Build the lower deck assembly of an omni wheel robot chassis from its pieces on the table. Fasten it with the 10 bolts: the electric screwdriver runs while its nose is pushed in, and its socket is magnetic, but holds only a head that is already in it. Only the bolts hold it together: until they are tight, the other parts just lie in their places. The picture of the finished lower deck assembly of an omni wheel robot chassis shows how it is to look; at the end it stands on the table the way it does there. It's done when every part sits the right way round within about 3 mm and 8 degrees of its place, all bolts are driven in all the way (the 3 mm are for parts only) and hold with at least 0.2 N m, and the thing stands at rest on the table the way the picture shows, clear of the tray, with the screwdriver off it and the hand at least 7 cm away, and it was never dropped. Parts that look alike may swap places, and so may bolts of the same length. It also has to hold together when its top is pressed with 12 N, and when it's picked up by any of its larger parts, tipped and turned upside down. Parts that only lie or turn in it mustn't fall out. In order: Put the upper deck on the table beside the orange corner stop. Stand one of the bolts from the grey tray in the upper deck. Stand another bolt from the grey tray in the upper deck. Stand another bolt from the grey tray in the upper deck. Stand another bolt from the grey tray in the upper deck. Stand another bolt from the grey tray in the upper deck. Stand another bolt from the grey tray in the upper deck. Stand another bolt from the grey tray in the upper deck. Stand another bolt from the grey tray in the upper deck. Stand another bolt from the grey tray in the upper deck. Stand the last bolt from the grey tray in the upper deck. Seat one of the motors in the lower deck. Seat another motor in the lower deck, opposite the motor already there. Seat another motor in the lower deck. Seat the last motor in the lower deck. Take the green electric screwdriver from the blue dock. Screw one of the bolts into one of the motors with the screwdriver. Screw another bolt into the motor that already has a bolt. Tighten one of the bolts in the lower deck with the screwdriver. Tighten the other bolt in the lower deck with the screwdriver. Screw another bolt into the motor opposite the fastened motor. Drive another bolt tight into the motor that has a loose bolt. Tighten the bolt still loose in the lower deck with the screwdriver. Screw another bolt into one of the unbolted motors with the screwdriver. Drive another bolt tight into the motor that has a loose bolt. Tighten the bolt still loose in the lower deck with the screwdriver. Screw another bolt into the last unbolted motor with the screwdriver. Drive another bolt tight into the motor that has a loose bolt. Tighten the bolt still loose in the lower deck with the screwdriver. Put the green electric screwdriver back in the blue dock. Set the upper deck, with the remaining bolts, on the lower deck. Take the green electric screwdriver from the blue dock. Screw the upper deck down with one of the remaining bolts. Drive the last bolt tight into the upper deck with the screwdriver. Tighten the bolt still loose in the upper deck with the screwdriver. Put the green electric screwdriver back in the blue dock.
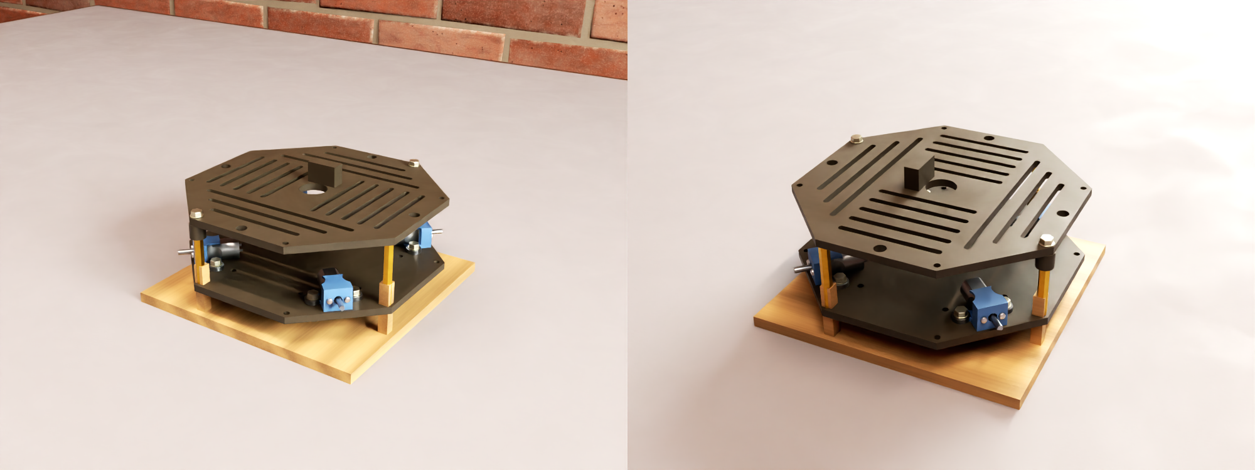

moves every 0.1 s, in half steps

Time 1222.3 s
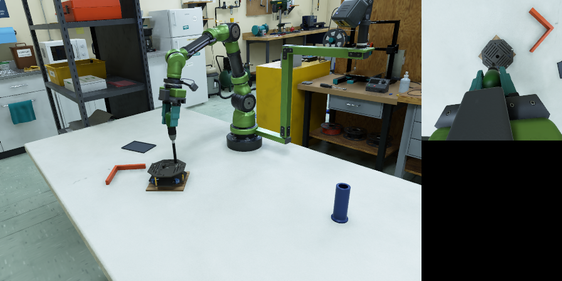C522 R457588508483597481427500568036e516516576

R500518502
hold
R500498500
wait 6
R500500500
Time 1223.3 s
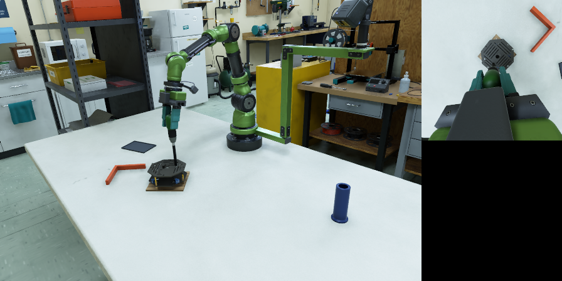C522 R456591508483597481427500568036e515516576

R500506500
R500514500
R500514500
hold
